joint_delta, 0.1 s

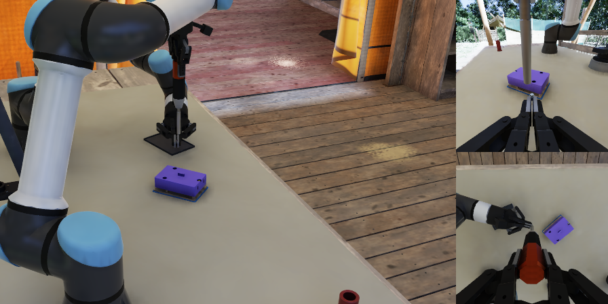R joints 44 25 64 89 90 45, 446 147 320, 1 1 -100, -1 -100 -1, 32. L joints -13 25 120 81 36 22, 448 171 77, -32 -91 -25, -94 34 0, 1. Camera -117 -1371 876, 39 80 -45, 91 -41 4

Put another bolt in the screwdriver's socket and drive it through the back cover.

R503500511510500493490 L500500500500500500499
